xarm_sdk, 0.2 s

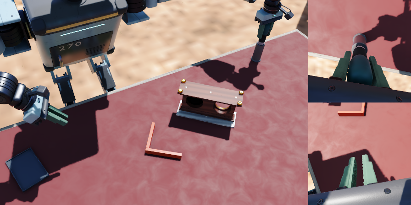R 475 -178 946, 21 61 -77, 94 -33 0, 13. L 351 754 905, 2 0 -100, 1 -100 0, 34. Base. Camera 1166 -195 1727, -60 30 -74, 44 90 0
right.set_servo_cartesian([475.3, -178.4, 945.9, -179.9, -40.0, 70.5])
right.set_gripper_position(99)
left.set_servo_cartesian([351.5, 754.0, 904.8, -179.8, -1.3, 0.4])
left.set_gripper_position(265)
base.move(0.0, 0.0, 0.0)

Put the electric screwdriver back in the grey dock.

right.set_servo_cartesian([475.1, -178.7, 945.8, -179.9, -40.0, 70.5])
left.set_servo_cartesian([351.5, 754.0, 901.8, -179.8, -1.3, 0.4])
left.set_gripper_position(0)
base.move(0.1, -0.1, 0.0)
